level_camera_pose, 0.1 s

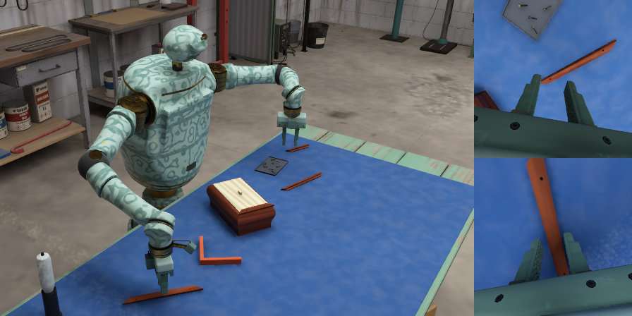R -193 1049 1232, 0 100 0, 30 0 -95, 31. L 231 915 1945, 0 100 0, 100 0 -7, 34. Base. Camera 1087, 1 45 89, 100 -2 0
R452762558500600500530500405031 L558729736500600500600500493034 B500500500

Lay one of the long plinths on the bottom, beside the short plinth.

R452763558
